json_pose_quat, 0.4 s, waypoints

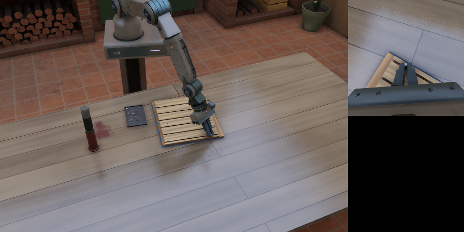R 652 338 32, 39 32 -86, 64 -77 0, 6. Base. Camera 1711 55 1097, -74 8 -66, 12 99 0
{"arm": {"position": [0.652, 0.338, 0.032], "rotation": [0.089, -0.908, -0.329, -0.245], "gripper": 0.006}, "base": [0.000, 0.000, 0.000]}

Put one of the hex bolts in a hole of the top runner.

{"arm": {"gripper": 0.021}}
